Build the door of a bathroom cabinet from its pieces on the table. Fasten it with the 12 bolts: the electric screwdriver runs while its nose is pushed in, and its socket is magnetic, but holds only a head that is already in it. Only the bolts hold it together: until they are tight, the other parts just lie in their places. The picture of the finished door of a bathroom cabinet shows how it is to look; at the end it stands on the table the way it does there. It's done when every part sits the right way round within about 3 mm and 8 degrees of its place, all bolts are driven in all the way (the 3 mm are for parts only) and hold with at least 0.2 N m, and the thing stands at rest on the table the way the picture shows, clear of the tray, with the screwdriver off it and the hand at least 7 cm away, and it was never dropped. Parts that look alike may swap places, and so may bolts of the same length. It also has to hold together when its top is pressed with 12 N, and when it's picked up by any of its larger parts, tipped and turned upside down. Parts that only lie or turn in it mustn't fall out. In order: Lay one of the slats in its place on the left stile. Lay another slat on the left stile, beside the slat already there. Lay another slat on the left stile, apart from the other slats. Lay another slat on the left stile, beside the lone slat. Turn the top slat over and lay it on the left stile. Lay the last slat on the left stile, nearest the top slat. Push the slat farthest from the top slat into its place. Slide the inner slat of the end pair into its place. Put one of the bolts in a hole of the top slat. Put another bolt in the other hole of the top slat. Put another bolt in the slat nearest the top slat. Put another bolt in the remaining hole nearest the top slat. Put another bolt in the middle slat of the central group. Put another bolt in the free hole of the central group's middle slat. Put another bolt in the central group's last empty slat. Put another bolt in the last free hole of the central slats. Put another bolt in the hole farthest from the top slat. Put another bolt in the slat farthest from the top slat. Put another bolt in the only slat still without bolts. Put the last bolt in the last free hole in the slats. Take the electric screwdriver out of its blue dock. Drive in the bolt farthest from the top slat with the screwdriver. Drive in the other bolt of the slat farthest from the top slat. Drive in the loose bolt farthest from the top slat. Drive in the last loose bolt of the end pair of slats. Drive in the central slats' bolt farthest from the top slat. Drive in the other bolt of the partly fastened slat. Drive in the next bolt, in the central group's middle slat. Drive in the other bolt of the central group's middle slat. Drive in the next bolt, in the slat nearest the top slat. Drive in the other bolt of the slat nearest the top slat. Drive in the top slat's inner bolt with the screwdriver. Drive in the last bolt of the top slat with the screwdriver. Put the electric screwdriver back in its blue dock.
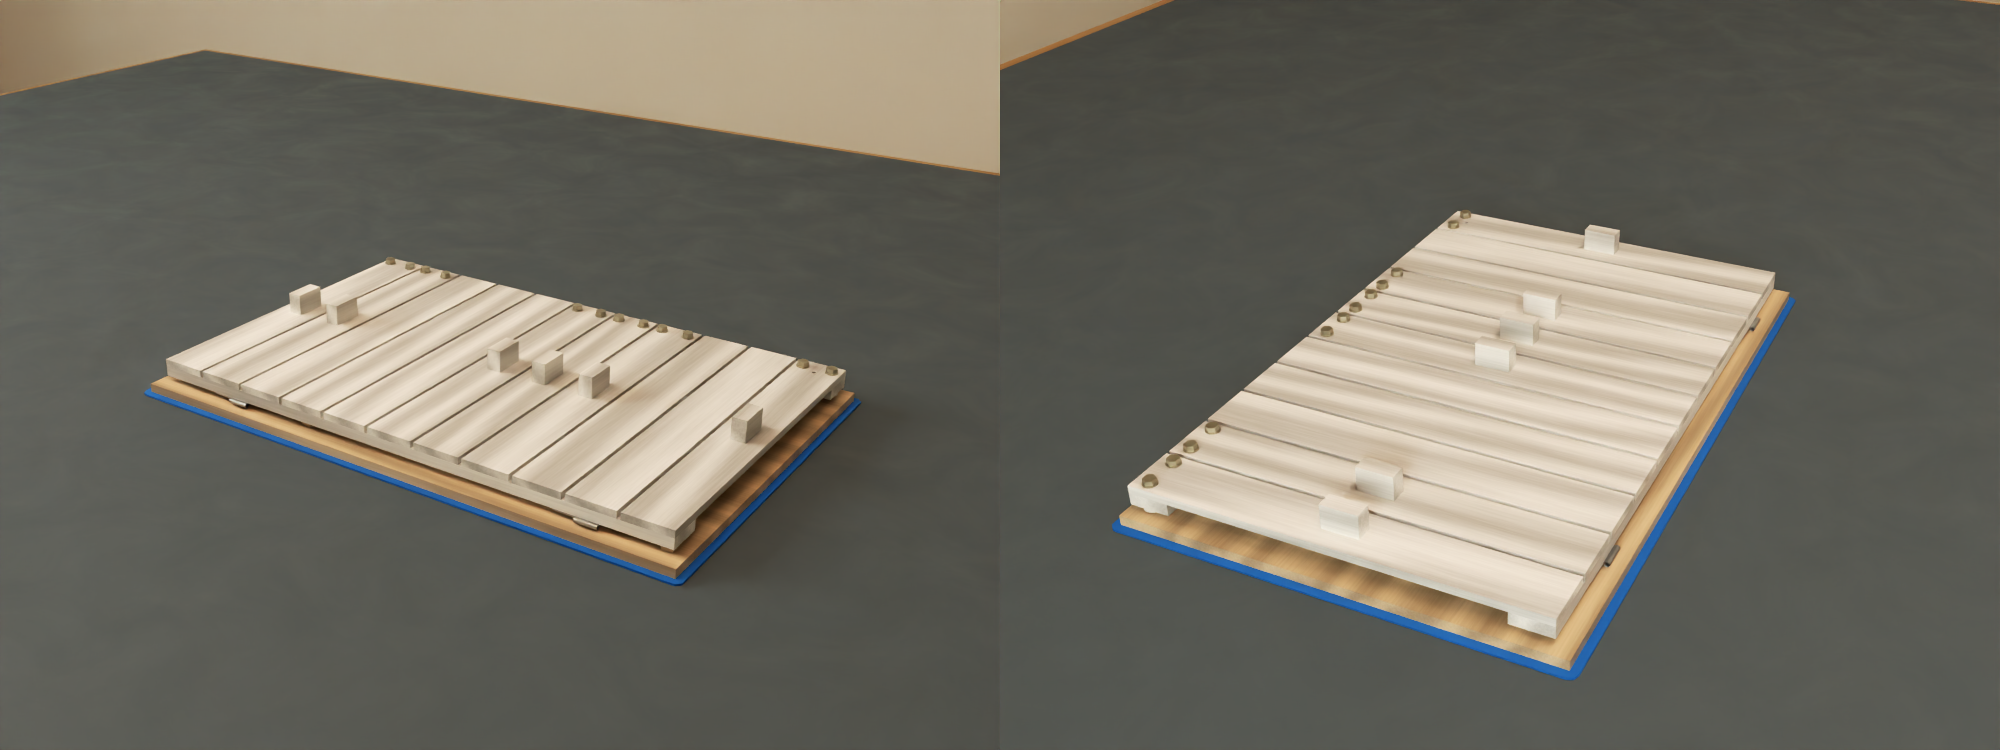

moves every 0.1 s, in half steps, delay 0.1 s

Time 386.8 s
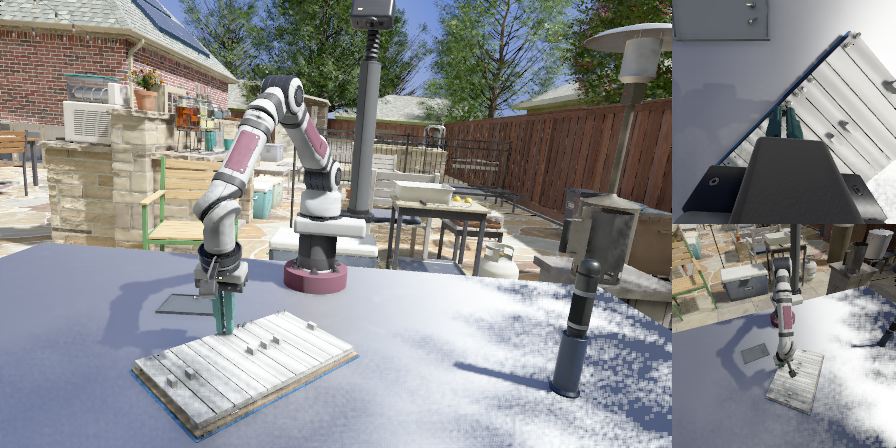C513 R460595428499595532600503495006

R500502500500500500514
R500502500500500500505
R500502500
hold
hold
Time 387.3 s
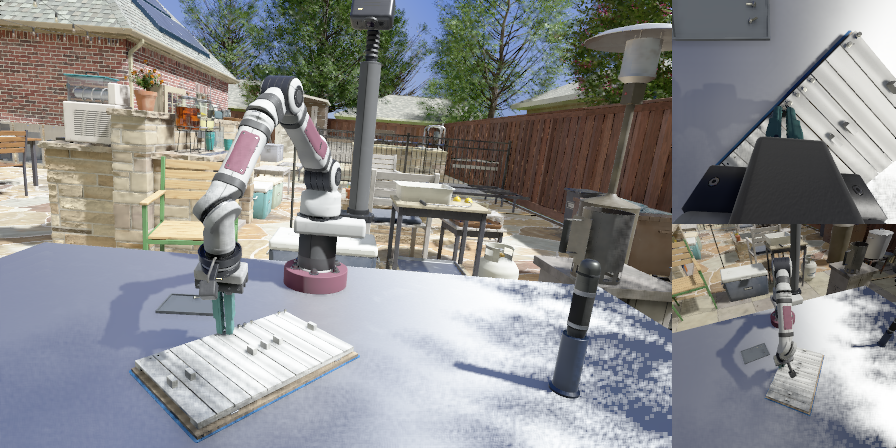C513 R460595428499595532600503495006

hold
hold
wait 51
R500498500
R500494500
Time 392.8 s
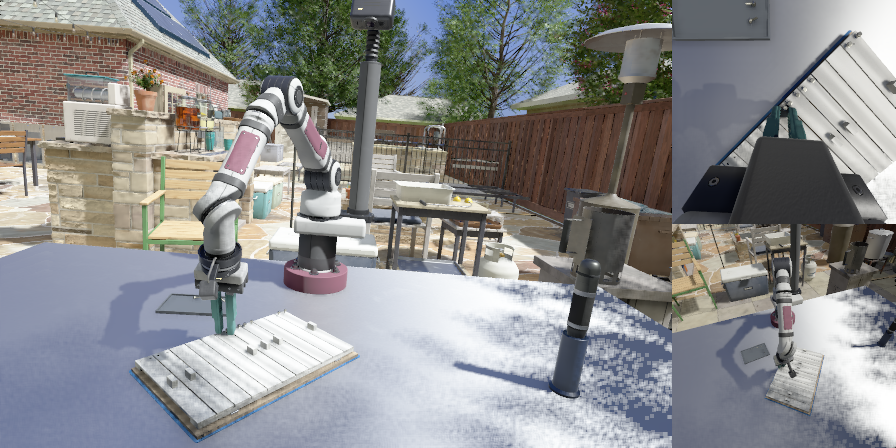C513 R460595428499595532600503495011

R500488500
R501482502499498498500
R498480505497492493500
R496480506493486490500
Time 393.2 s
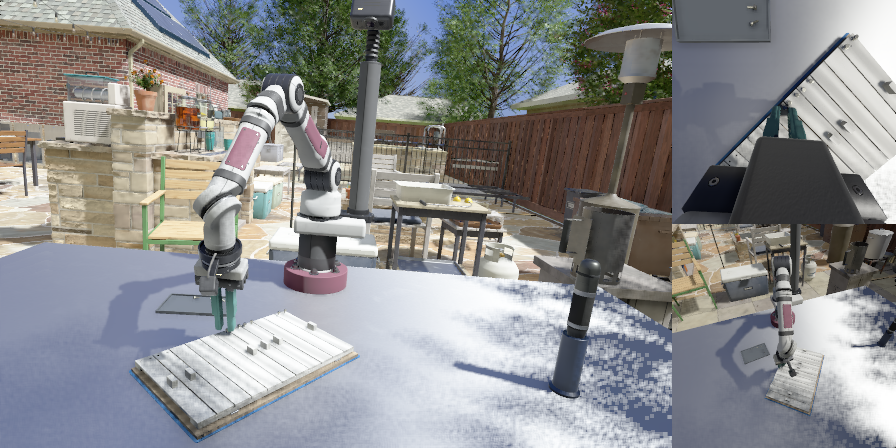C513 R460593428499595532600502496011

R495482509491480484500
R495486513489476481500
R494490516487472477500
R493490514487472477500
